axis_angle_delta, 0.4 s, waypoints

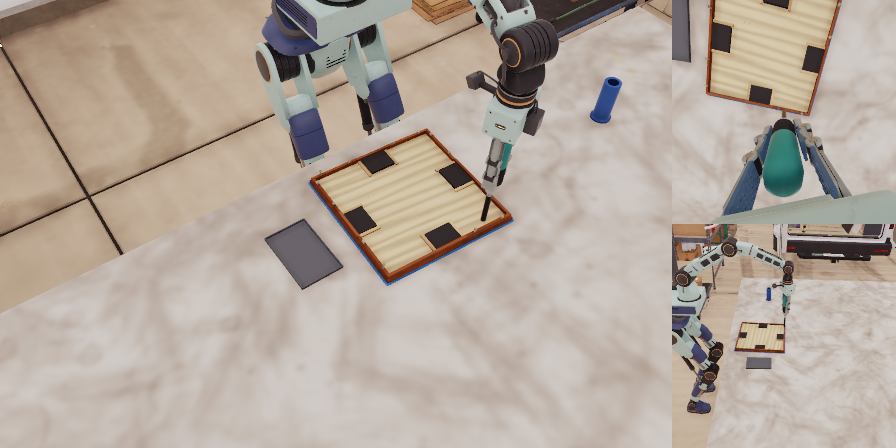R 658 -82 185, -1 0 -100, -41 91 0, 35. Base. Camera 1214 -796 1099, -53 34 -78, 56 83 -1

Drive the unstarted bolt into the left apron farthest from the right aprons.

position: -0.1 -1.5 -1.1; rotation: -0.04 -0.06 -1.00 5.3; gripper: 0.0
base: 0.0 0.0 0.0
